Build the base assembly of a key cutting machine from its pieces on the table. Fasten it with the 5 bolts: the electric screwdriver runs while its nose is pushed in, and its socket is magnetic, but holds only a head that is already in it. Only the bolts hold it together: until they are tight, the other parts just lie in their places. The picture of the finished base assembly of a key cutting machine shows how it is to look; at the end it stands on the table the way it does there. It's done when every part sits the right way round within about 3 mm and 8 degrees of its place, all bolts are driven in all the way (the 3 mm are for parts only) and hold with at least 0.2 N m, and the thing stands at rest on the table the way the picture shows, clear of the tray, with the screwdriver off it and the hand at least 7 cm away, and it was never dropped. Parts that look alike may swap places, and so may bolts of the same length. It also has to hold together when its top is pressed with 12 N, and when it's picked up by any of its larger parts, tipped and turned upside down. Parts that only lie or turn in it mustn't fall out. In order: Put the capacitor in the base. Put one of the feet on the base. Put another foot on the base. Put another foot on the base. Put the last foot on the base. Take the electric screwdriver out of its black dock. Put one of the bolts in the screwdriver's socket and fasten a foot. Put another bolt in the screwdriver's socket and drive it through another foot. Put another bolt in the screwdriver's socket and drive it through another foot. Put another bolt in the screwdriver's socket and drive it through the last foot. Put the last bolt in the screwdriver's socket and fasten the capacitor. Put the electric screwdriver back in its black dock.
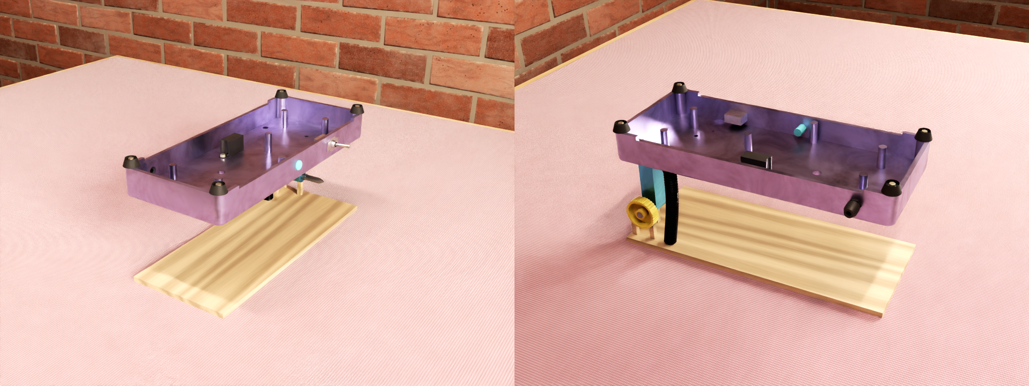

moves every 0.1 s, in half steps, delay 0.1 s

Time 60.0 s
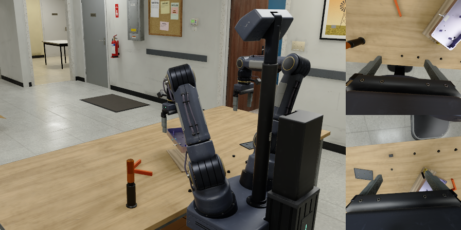C516 R591615674500600500428500431110e630550606 L504628628501600500572500569110e510554551

R499498497 L499498497
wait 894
R502494497 L501494498
R502482497e500484500 L501482498e500484500
R499466497e500466500 L500468496e500466500
R499454497e499450502 L500454496e500452500
R499446497e499444502 L499446497e499444502
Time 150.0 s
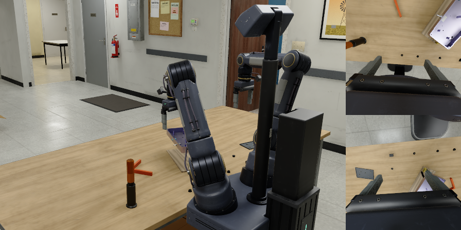C516 R592610674500600500428500431110e630547606 L504623628501600500572500569110e510551551

R499438497e501436503 L501440498e499438502
R499434497e501428503 L501436498e499430502
R502438497e503422502 L499436497e496424502
R502442497e507420504 L499442497e494422506
R499448497e507422507 L499450497e491422506
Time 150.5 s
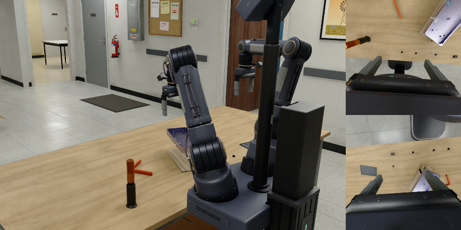C516 R592593674500600500428500431110e629534605 L504606628501600500572499569110e511538551

R499460497e509428508 L499462497e491430506
R499476497e509442508 L499476497e491444506
R499490497e507462507 L499490497e493464507
hold
hold
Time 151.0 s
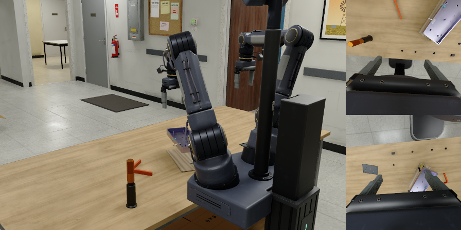C516 R591586674500600500428500431110e630522606 L504599628501600500572500569110e510526551

hold
hold
hold
hold
hold
B500496500
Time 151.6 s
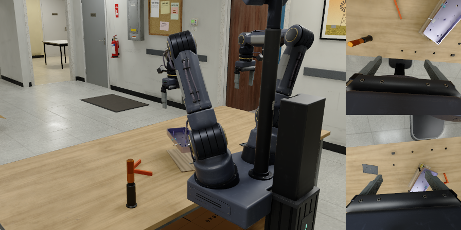C516 R592586674500600500428500431110e630522606 L504600628501600500572500569110e510525551

B500488500
B500479500
B500470500
B500462500
B500454500
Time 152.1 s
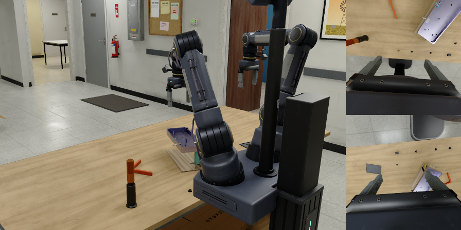C516 R599586681500600500428500431110e636522612 L511600635501600500572499569110e516525557

B500447500
B499441500
B499438499
L502498497 B500434499
B500431500
